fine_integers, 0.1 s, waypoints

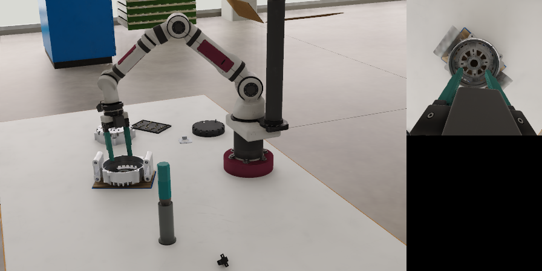R 419 -87 847, -5 15 -99, 97 22 -1, 54. Camera 748 1583 1561, -32 -87 -36, -93 36 -2
41892,-8671,84666,-18753,-23525,-1292,5352

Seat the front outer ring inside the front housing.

41751,-8360,83528,-18803,-23590,-1241,5174
